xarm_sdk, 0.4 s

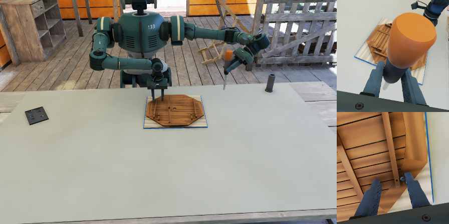R 322 83 33, -1 0 -100, -4 -100 0, 40. L 406 442 247, 13 -79 -60, -99 -17 1, 29. Base. Camera 1610 95 793, -83 3 -55, 5 100 -1
right.set_servo_cartesian([321.8, 83.1, 32.9, 179.9, 0.4, -2.0])
right.set_gripper_position(312)
left.set_servo_cartesian([405.6, 442.0, 246.8, 179.2, -53.4, -79.7])
left.set_gripper_position(226)
base.move(0.0, 0.0, 0.0)

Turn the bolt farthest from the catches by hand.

right.set_servo_cartesian([327.8, 79.4, 33.7, 180.4, 0.1, -2.0])
right.set_gripper_position(306)
left.set_servo_cartesian([405.6, 442.4, 247.3, 179.1, -53.5, -79.7])
left.set_gripper_position(1)
base.move(0.1, 0.1, 0.0)
